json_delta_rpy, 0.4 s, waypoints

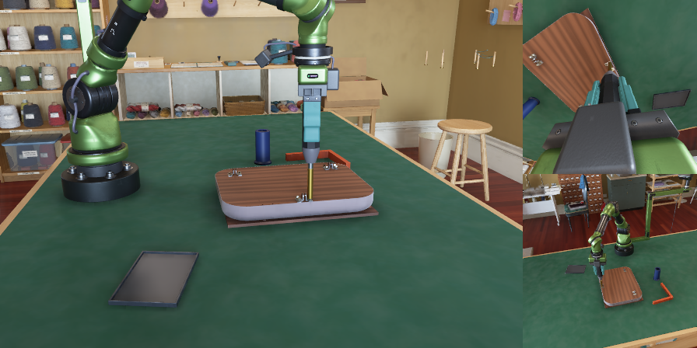R 425 -259 174, 1 0 -100, -25 -97 0, 32. Camera 200 -1078 375, 15 94 -32, 99 -16 -1

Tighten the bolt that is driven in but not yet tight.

{"arm": {"position": {"x": -0.1, "y": 0.5, "z": -6.0}, "rotation": {"roll": -0.1, "pitch": 0.2, "yaw": 0.0}, "grip": 0.01}}
